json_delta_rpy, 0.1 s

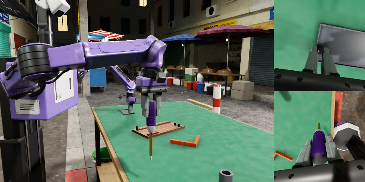R 563 -259 1023, -2 4 -100, -85 -53 -1, 31. L 345 681 780, 1 0 -100, -40 92 -1, 14. Base. Camera 603 -950 1203, -12 98 -15, 99 12 0

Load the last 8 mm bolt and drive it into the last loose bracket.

{"right": {"grip": 0.23}, "left": {"position": {"x": -0.2, "y": 2.1, "z": -0.1}}}
